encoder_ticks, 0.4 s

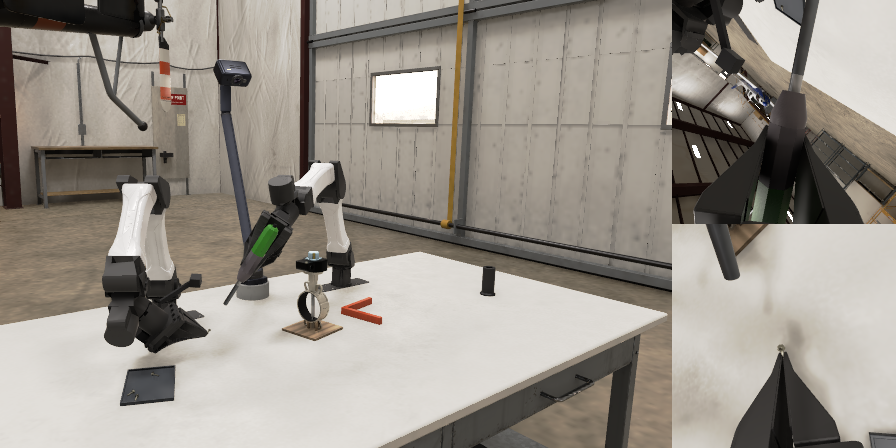R joints -34 22 116 69 52 67, 324 -313 53, 4 72 -70, 94 -26 -21, 1. L joints 56 28 78 4 91 35, 382 -223 208, 54 -77 -34, 56 63 -53, 30. Camera 1438 -815 511, -77 61 -17, 62 79 2
1661,2296,3373,2837,2637,2809,1,2690,2369,2937,2092,3088,2446,30

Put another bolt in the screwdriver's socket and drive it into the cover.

1657,2266,3457,2855,2515,2844,0,2690,2369,2937,2092,3088,2446,20
